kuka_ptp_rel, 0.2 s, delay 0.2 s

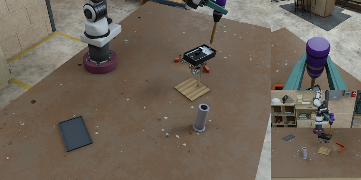R joints 7 11 104 62 49 70, 512 94 375, 67 57 -46, 64 -77 -2, 37. Camera 682 -855 767, -37 66 -66, 87 49 1

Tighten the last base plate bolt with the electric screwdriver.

PTP_REL {A1 -0.41, A2 0.29, A3 0.12, A4 0.71, A5 -0.53, A6 -0.35}
GRIP(27.0)
